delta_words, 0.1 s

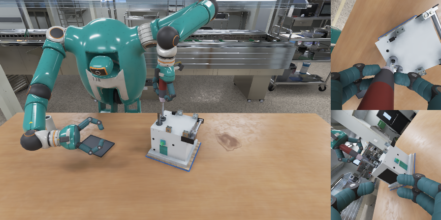R -228 447 531, 97 7 22, 8 79 -61, 34, tips 0 -26 130, 12 25 131, -12 25 131. L -6 352 651, -6 99 13, 54 14 -83, 21, tips 0 19 128, 12 -16 130, -12 -21 129. Base. Camera 607, 0 54 84, 100 0 0

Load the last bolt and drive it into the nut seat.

R near 1 close 1t500500500i500500500m500500500 L down 3 tipaway 0 close 14t500488493i500510494m500511495 B500500500
